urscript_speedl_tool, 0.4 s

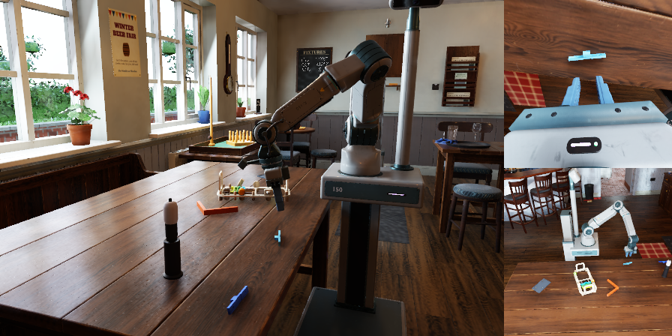R 86 332 1108, 21 98 -2, 8 0 100, 28. Base. Camera 444, 0 19 98, 100 0 0

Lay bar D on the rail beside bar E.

speedl(in_tool([0.002, 0.004, 0.013, 0.00, 0.00, 0.00]), a=5)
rq_move(190)
set_base([0.000, 0.000, 0.000])
